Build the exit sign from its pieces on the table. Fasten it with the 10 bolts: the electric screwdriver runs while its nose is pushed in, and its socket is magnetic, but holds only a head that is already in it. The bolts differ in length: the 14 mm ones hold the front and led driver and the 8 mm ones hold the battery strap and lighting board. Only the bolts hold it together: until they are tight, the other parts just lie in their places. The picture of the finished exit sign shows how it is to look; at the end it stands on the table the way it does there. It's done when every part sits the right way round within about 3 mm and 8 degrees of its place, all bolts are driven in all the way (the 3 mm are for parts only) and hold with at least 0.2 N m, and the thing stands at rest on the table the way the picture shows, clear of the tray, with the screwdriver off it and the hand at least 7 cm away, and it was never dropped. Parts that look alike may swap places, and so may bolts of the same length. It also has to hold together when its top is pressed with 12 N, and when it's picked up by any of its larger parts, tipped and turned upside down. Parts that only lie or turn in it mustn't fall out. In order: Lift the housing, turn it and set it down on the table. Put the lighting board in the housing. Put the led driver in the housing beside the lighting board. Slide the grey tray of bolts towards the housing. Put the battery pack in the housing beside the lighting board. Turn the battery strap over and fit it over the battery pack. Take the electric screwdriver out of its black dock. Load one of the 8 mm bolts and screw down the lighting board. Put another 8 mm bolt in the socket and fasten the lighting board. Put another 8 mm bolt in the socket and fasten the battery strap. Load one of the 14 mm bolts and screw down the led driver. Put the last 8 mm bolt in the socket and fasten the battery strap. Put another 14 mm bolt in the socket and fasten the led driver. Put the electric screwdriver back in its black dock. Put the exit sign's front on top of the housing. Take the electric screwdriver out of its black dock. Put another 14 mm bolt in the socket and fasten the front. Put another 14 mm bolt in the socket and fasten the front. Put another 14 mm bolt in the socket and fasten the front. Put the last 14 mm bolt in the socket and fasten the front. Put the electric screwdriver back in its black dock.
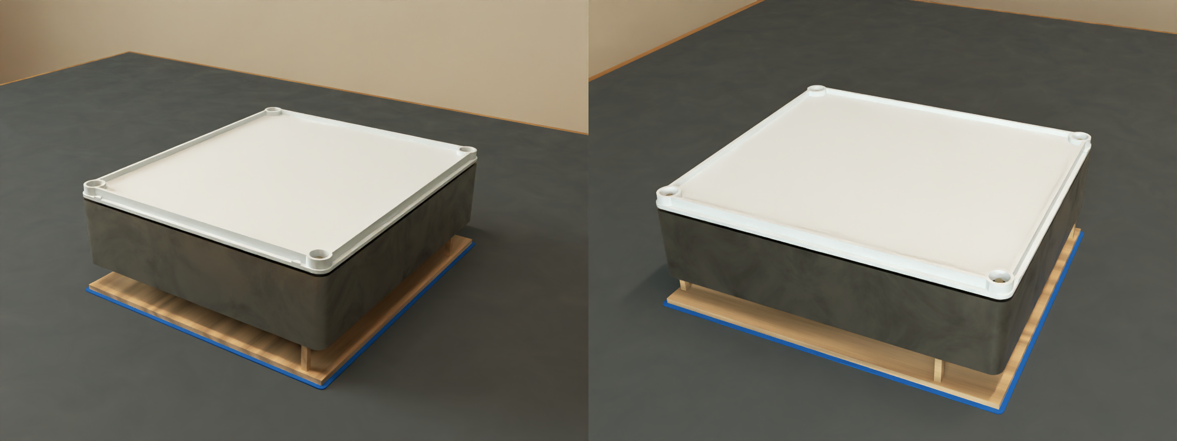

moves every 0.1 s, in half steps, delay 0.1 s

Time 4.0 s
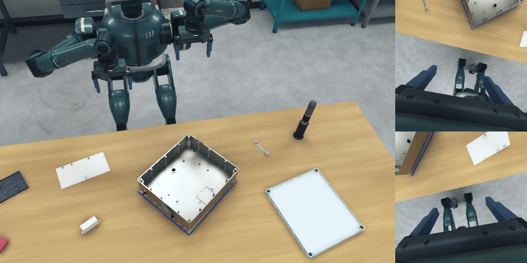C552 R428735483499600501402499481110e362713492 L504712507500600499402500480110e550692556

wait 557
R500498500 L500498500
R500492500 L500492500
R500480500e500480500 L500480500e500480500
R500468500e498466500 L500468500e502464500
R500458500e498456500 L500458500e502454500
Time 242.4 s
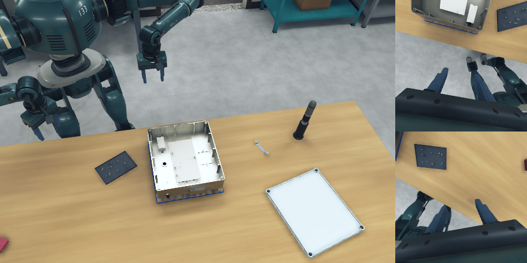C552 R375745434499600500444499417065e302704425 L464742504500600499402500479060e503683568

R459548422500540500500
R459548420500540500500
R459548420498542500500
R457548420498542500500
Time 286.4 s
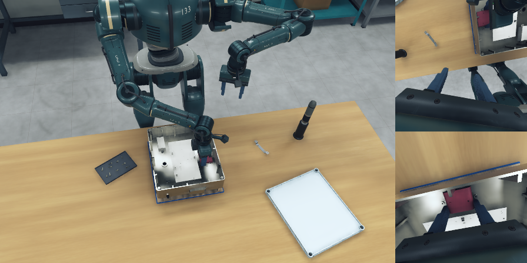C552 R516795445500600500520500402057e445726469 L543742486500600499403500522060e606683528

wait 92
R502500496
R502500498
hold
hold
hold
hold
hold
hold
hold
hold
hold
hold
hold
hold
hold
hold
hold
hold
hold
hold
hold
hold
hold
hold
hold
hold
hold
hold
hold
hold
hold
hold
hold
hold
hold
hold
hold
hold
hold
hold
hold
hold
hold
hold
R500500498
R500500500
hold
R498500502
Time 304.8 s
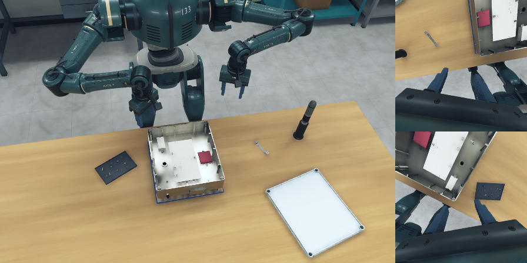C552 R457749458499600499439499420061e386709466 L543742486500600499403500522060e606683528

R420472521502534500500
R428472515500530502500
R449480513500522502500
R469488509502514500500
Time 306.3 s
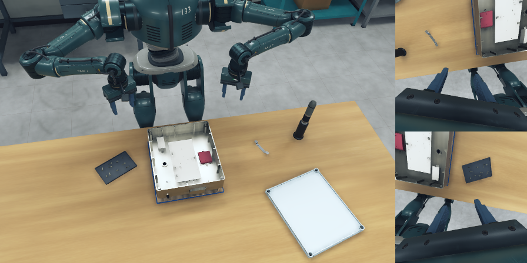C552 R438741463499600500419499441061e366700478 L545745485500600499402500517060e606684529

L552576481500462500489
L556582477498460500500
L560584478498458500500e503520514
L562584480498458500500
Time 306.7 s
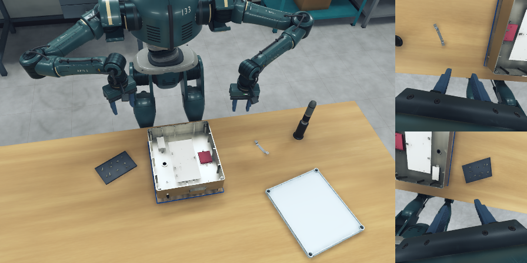C552 R438741463499600500419499441061e366700478 L556761481500600500400500491045e608690533

L562582480500460500500
L560580482500460500500
L554574481498462498500
L548566484498466498500
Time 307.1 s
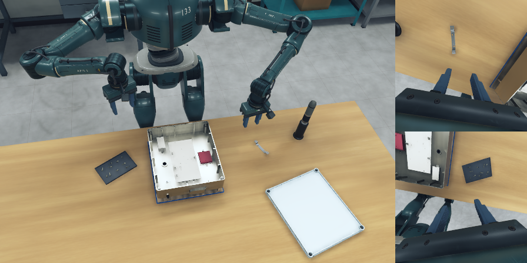C552 R438741463499600500419499441061e366700478 L568776477500600500406500465045e608695535

L535550487500474500500
L525532490500482500500
L513514495
L504504498498498500500
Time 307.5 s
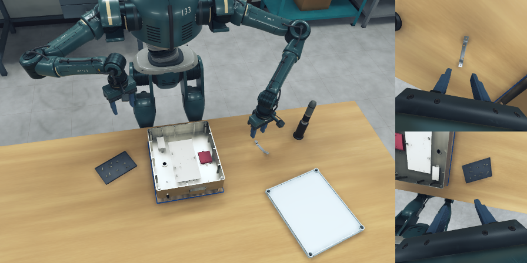C552 R438741463499600500419499441061e366700478 L577789474501600500417500445045e607699533

hold
hold
hold
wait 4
L500506500500500500493
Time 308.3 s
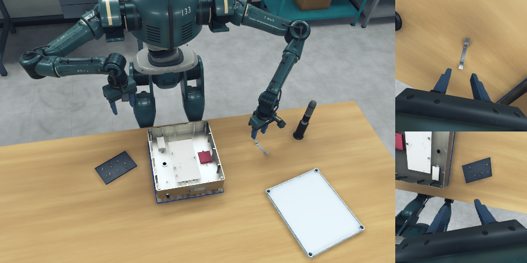C552 R438741463499600500419499441061e366700478 L578790474501600499418500443045e607699533

L500518500
L498532500500498500486e493506485
L500540500
L500540500500500500494
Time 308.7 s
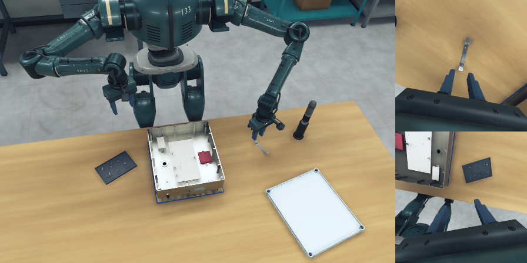C552 R438741463499600500419499441061e366700478 L578795474501600499418500442029e606700532

L500534502
L500520498
L500508500
hold
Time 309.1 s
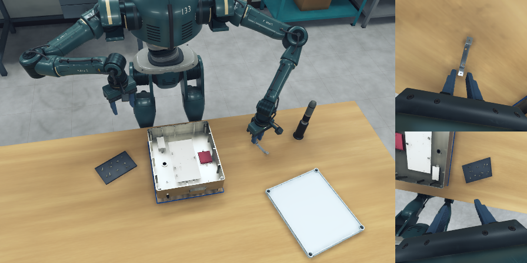C552 R438742463499600500419499441061e366700478 L578801474501600499418500442024e605702529

hold
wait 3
L500502500
L500506500
L500512500
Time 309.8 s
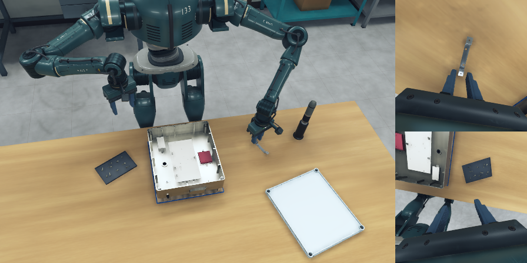C552 R438741463499600500419499441061e366700478 L578801474501600499418500442024e605703529

L500514500
L500514502
hold
hold
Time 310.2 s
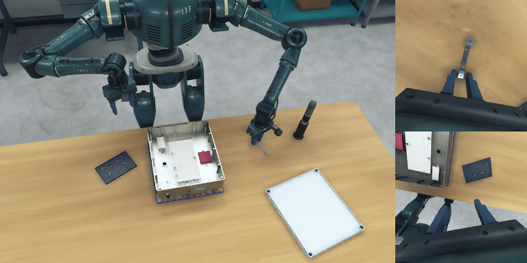C552 R438741463499600500419499441061e366700478 L578804474501600499418500442024e604704529

hold
L500500498500500500476
hold
hold
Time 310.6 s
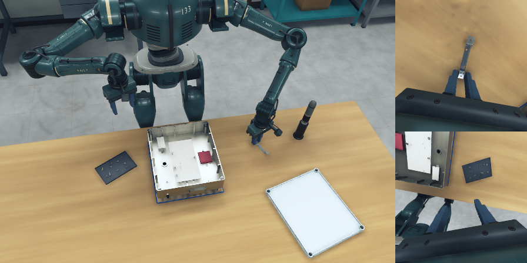C552 R438741463499600500419499441061e366700478 L578804474501600499418500442013e604704529

hold
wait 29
R502502498500500498503 L498492500
R508502497501502492500 L498474500
R514506495503504486493 L494450499500500504500
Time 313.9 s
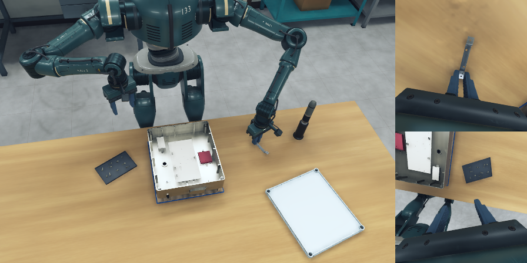C552 R439742463499600500419500441063e366700478 L578803474501600499418500443011e604704529

R523510494506506480500 L480428498497502512500
R531514491509508473493 L460418494494506520500
R539514488509508469500 L442422493493508528500
R542516486509510467497 L430432491493508535500
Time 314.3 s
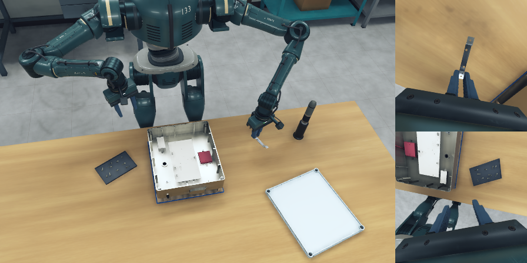C552 R443744462513599504418513445052e364701481 L574790473493600497417492444011e607699534

R542514486509510465500 L427438491490510537500
R540514486511510465500 L425442491488510537500e505488513
R540514484511508465500 L425446491488510537500
R540514482511508465497 L427452491488510537500
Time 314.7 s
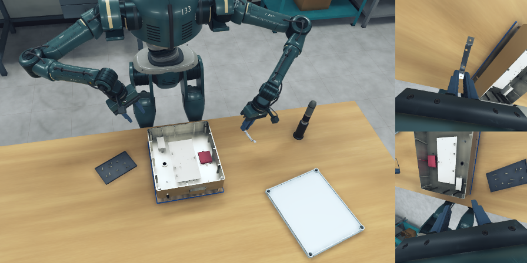C552 R452747459538592509420538452049e362705484 L558776472468594491419468451011e609696538

R540512484511508467507 L428464493488508537500
R538512485513508467500 L430474493489508535500
R538512483513508467500 L430480491487508535500
R538512479513508465500 L430486491486508537500
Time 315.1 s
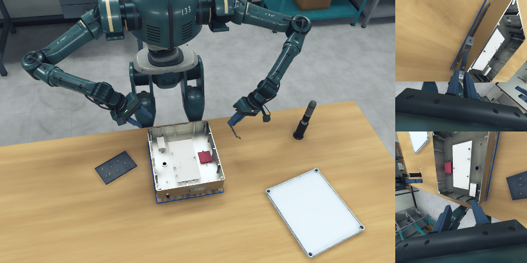C552 R459749456557581514429557460046e362710486 L545768470446583488426446459011e609697539

R538510481513508465500 L430490493485506537500
R536510483515508467500 L430490493485506535500
R536508483515506467500e516532501 L430488493485506535500
R536508481515506467500 L428488493485506535500
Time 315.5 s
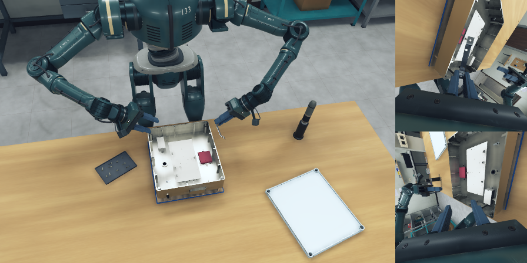C552 R468752451578560518446579472046e365717487 L528765469424563483443423471011e607703537

R534510481515506467500 L428486493485504535500e483544486
R534510483515504467500 L430484493483504535500
R534508483515504467500 L432482492483504537500
R534508483517504467500 L434480492483502537500e465580505
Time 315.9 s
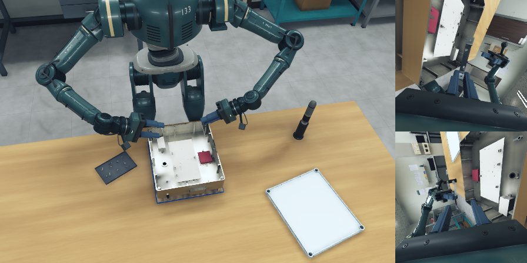C552 R476754448591537520466593483046e370726487 L513762467410539481464408482011e604713534

R534508483517504467500 L436480492483502535500e455590512
R530508485515502469500 L440482494485502531500e451588511
R525506486512502475500 L448484493487502527500
R519504488510502481500 L460488494490502521500e455558508
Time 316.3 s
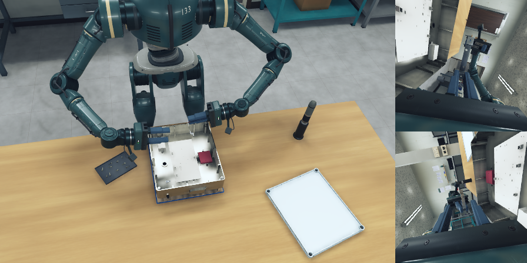C552 R483756444597512521489599496046e380737488 L499758465403513480488401494011e595730536

R513502493505502488500 L474492498493500515500
R506502497503500494500 L486496501
L496498502498500502500
hold
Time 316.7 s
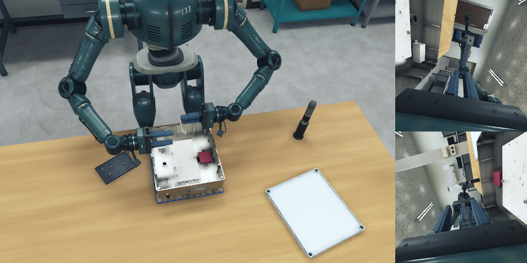C552 R486757442598502521498600500046e385741489 L493756465402501480499400499011e588739537

L500500500
hold
hold
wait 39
R502500500500500500490
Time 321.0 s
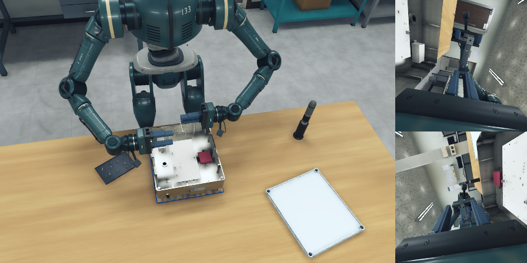C552 R486757442598501521499600501046e385741489 L493756465402501480499400500011e588739537

R510500503500502500500
R521500508500502500482
R533500511
R541498512500502498497
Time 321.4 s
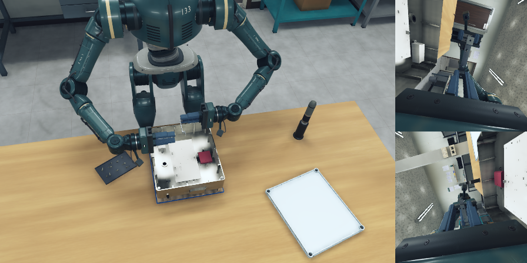C552 R488757443598501520499600501027e386742489 L493756465402501480499400500011e588739537

R539498510
R533498507
R526498506
R522500504
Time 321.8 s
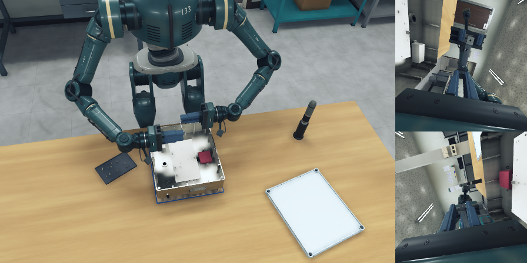C552 R496756445598500519500600501024e390744489 L493756465402501480499400500011e588739537

R514502503
hold
hold
R498500500500500500476
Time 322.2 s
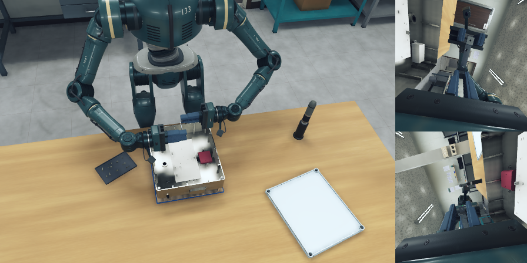C552 R499756446598500519499600501024e392745488 L493756465402501480499400500011e588739537

hold
R500500500
hold
hold
